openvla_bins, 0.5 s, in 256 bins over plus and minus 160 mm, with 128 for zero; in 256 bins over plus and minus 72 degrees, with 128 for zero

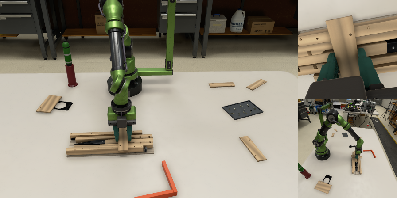R -93 138 1013, 0 83 55, -100 4 -6, 35. Camera 723, 0 -83 -56

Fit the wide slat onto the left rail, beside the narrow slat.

128 128 128 128 128 128 135
